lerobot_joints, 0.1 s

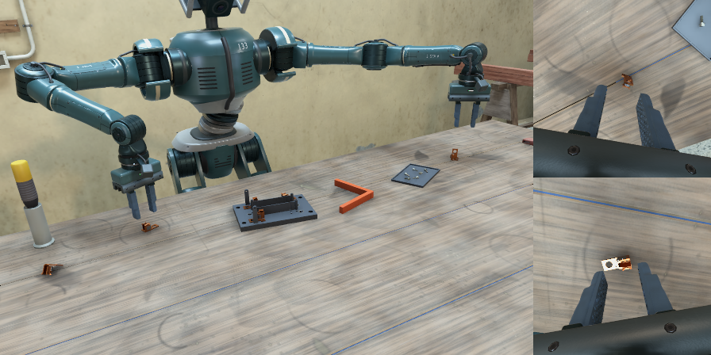R joints 106 71 -124 114 -93 71 19, 386 -342 59, 0 0 -100, 39 -92 0, 36. L joints 81 61 -70 36 -102 93 -67, 476 642 132, 0 0 -100, -66 -75 0, 35. Torso joints 332. Base. Camera 1364 -434 529, -84 37 -40, 43 90 -6
{"right_j1.pos": 105.6, "right_j2.pos": 71.3, "right_j3.pos": -123.8, "right_j4.pos": 114.5, "right_j5.pos": -93.4, "right_j6.pos": 70.6, "right_j7.pos": 19.2, "right_grip.pos": 33, "left_j1.pos": 80.7, "left_j2.pos": 61.3, "left_j3.pos": -70.1, "left_j4.pos": 36.3, "left_j5.pos": -102.4, "left_j6.pos": 93.2, "left_j7.pos": -67.4, "left_grip.pos": 32, "t1.pos": 331.8, "forward.pos": 0.0, "left.pos": 0.0, "turn_left.pos": 0.0}

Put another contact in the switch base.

{"right_j1.pos": 105.2, "right_j2.pos": 71.2, "right_j3.pos": -123.9, "right_j4.pos": 114.3, "right_j5.pos": -93.6, "right_j6.pos": 70.2, "right_j7.pos": 19.3, "right_grip.pos": 28, "left_j1.pos": 80.8, "left_j2.pos": 61.2, "left_j3.pos": -70.1, "left_j4.pos": 36.3, "left_j5.pos": -102.4, "left_j6.pos": 93.3, "left_j7.pos": -67.5, "left_grip.pos": 32, "t1.pos": 331.8, "forward.pos": 0.1, "left.pos": 0.0, "turn_left.pos": 0.0}
